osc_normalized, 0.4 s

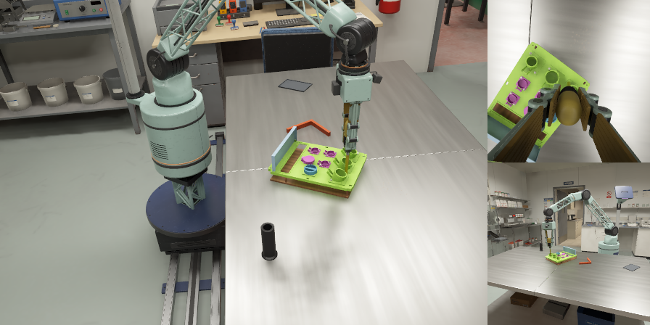R -119 -897 953, 1 0 -100, -82 -57 -1, 34. Base. Camera -1257 -1310 1708, 66 49 -57, 55 -83 -9

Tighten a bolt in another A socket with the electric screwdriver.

[0.000, -0.004, -0.020, 0.000, 0.000, 0.000, 0.72, 0.000, 0.000, 0.000]
